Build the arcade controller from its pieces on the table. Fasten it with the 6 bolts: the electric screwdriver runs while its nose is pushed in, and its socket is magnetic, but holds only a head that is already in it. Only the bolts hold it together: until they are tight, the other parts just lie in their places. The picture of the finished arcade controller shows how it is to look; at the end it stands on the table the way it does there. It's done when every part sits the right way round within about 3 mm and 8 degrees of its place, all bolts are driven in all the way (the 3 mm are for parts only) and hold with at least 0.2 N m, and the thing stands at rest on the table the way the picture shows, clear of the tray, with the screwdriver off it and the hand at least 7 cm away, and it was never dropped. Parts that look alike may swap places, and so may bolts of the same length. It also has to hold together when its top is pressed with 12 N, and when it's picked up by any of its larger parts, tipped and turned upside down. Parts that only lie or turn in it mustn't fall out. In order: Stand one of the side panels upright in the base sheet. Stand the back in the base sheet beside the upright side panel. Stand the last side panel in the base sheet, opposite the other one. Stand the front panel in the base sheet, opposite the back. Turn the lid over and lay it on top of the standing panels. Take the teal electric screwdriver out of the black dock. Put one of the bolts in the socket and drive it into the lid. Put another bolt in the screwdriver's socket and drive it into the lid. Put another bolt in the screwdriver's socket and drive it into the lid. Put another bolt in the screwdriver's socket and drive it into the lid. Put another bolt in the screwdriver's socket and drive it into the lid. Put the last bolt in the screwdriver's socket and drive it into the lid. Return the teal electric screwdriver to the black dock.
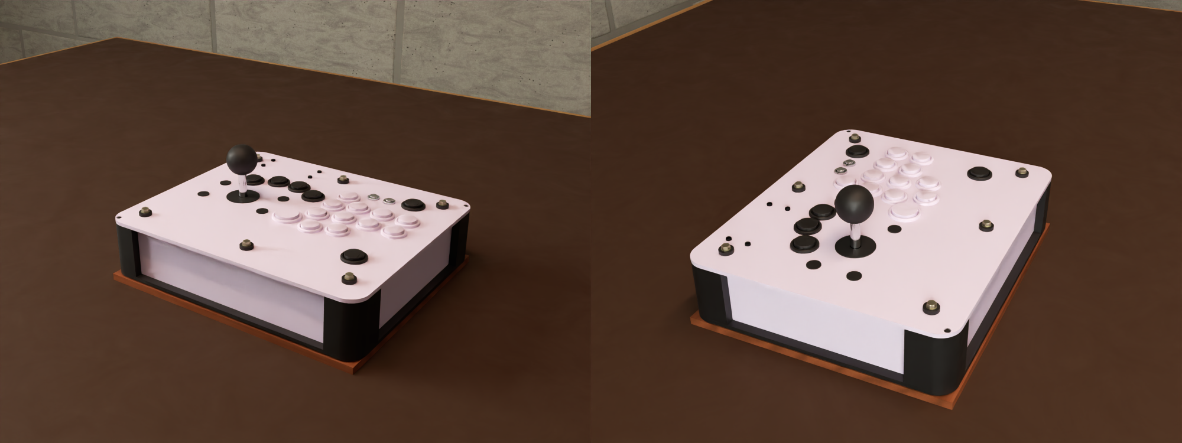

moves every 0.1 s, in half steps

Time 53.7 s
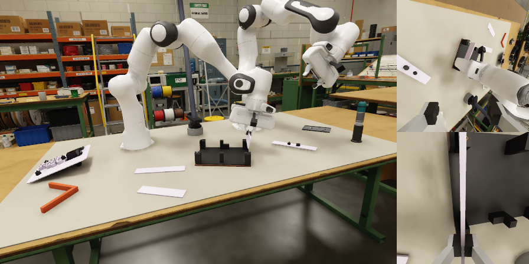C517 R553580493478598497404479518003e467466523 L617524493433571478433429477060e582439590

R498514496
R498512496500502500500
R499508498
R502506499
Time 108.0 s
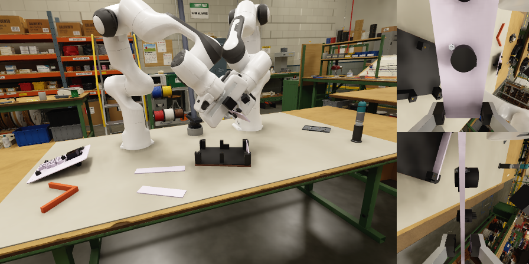C517 R533545447567571522567429521018e422451499 L523548481432570478433429477042e570441582

hold
hold
hold
hold
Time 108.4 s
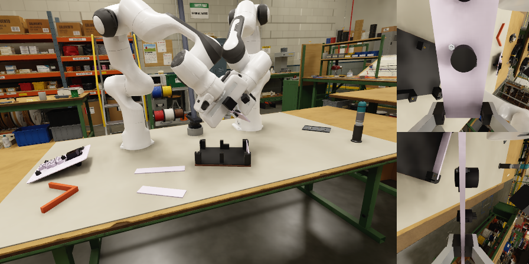C517 R533545448567571522567429521003e422451499 L523547481433571478433429477042e570441582

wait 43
L500500500500500500518
hold
hold
hold
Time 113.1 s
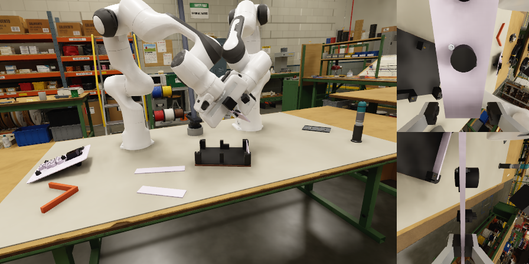C517 R533545447567571522567429521003e422451499 L523547481433571478433429477060e570441582

L502498499
L508492503
R500498500498498501500 L519480506
R499490503497494504500 L534464514
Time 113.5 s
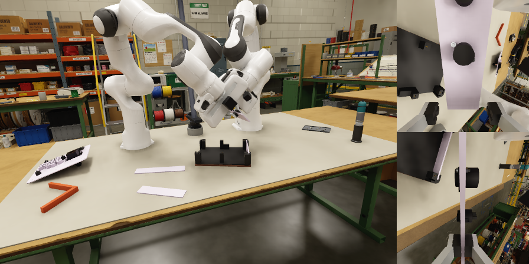C517 R533545448567571522568429521003e422451499 L525546482433571478433429477060e569440585

R499482507492490506500 L550450520
R500472518486480512500 L570446524
R501468529479470517500 L582450526
R501482542477462520500 L588458530
